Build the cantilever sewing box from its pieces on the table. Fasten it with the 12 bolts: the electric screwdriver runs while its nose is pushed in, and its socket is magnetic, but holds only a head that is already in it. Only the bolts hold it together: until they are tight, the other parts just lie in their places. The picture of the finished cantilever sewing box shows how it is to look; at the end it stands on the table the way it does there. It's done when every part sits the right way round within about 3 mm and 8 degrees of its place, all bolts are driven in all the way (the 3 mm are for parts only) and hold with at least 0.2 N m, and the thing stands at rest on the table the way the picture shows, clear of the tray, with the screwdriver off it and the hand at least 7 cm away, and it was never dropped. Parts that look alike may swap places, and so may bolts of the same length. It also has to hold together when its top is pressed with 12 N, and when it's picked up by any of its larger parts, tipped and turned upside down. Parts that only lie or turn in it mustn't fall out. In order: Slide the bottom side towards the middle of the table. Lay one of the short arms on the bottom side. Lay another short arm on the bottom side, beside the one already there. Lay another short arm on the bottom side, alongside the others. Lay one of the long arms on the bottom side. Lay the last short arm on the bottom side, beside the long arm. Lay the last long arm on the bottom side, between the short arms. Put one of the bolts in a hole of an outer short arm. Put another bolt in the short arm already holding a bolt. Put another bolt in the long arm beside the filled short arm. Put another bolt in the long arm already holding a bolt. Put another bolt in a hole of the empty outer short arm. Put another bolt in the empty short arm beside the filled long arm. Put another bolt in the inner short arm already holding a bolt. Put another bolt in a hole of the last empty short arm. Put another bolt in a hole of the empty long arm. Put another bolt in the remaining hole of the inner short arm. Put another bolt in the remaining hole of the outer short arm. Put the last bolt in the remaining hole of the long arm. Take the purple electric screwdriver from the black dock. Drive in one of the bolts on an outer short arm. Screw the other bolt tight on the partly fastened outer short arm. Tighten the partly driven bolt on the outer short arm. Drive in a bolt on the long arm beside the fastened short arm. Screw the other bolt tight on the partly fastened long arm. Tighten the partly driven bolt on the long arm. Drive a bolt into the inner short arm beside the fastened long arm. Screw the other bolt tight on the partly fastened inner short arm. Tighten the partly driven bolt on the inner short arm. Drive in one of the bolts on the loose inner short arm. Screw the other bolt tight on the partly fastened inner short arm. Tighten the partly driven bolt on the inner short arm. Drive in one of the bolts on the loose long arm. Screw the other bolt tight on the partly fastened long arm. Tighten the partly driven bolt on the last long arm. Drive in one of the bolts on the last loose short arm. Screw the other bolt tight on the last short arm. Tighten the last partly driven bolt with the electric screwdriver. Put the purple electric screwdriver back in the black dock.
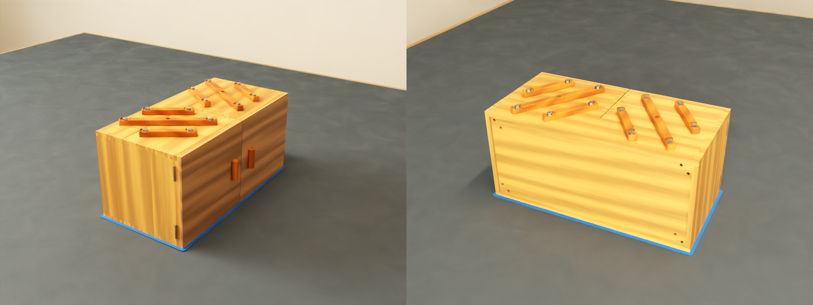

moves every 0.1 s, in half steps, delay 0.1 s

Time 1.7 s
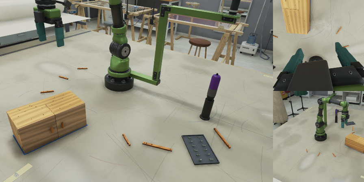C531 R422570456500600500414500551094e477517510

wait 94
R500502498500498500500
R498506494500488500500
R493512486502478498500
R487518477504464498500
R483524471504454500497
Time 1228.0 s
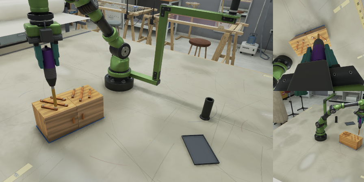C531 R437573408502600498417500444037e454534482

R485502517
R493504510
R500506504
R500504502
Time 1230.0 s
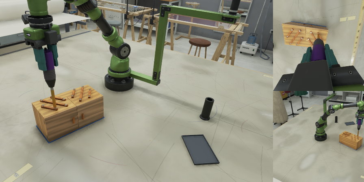C531 R435575411502600499456500410037e452533486

R500500500500496500500
R500500500500518500500
R500500500500534500500e496500502
R498500500500540500500
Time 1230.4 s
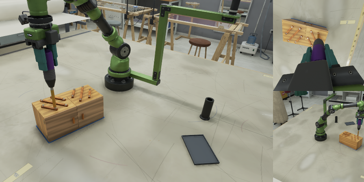C531 R435575411502600499460500409037e452533485

R498500500500540500500
R500500500500538500500
R502500498500538502500
R502500498500540500500
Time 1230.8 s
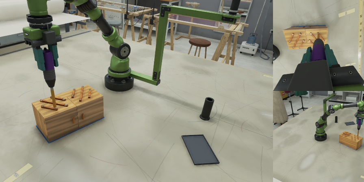C531 R434575411502600498435500424037e452533486

R500500496500538500500
R502500496500534500500
R502500496500520500500
R502500498498500500500
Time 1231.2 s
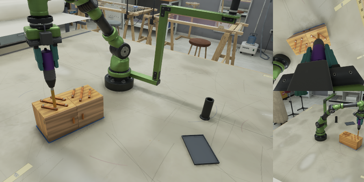C531 R435575410501600499417500445037e453532485

R500500498498492500500
R500500498
hold
hold
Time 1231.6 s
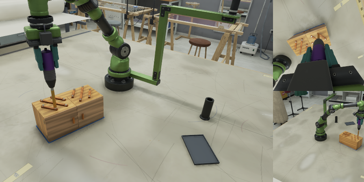C531 R435575410501600498417500444037e453532485

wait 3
R498498500
R498496502
R498492502
R500490500
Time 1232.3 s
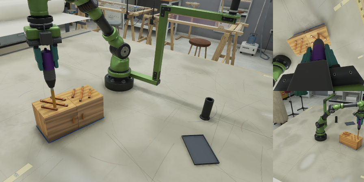C531 R435575410501600498417500444037e453532485

R502490498
R504490496
R506490494
R508490492
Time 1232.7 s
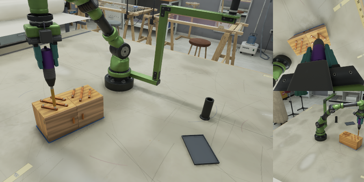C531 R435574410501600498417500444037e453532485

R506492492
R502496494
R502498496
hold
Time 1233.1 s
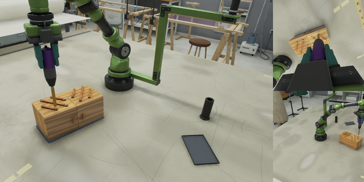C531 R436573408501600498417500444037e454533483

hold
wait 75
R498498502
R495500510
R491504516
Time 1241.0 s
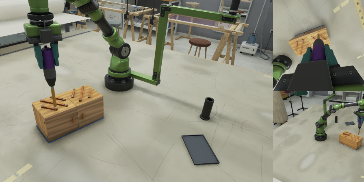C531 R436573408501600498417500444037e454533482

R493506512
R496504504
R502502500
R502502500
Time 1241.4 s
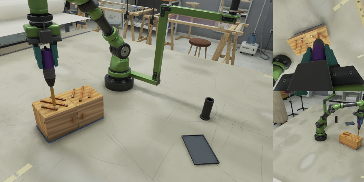C531 R435574410501600498417500444037e453532485

R502502502
R500502502
hold
R500500500
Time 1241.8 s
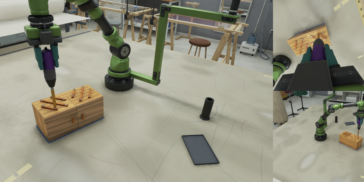C531 R435575411501600498417499444037e453532486

hold
R500500500500498500500
R500500502500486500500
R500500502500472500500
R500500502500464500500
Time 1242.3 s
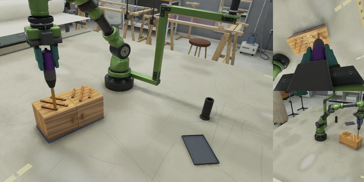C531 R435576411501600498421500438037e453532486

R500500502500462500500
R500500500502460500500e490506499
R500500500502460500500
R498500500500462500500
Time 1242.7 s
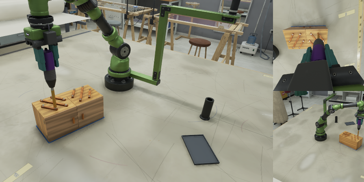C531 R435576411502600498442500418037e452532486

R498500502500464500500
R500500502500468500500
R500498502500478500500
R500498500500502500500
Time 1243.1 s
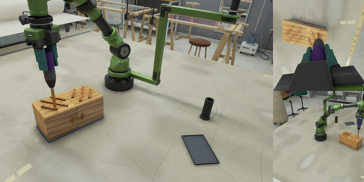C531 R435576411502600498464499407037e451533486

R500498500502526500500
R500498500502538502500
R500500500500540502500
R500500500500538500500
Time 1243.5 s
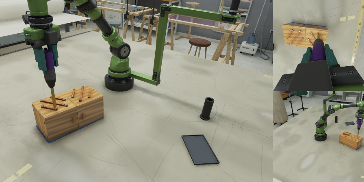C531 R435575411502600498448500415037e452533486

R498498500500538500500
R500496500500540500500
R500496500500540502500
R502496498502536502500
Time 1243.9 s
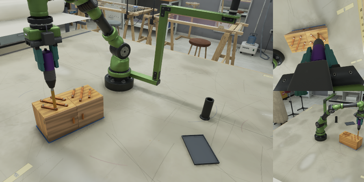C531 R435576411502600498425500434037e452532486

R502496498502530500500
R500496500500514500500
R500496502500498500500
R502496500500492500500
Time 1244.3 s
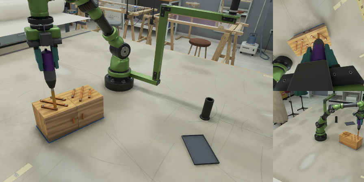C531 R435576410501600498416500446037e453532485

R502498500
hold
hold
hold
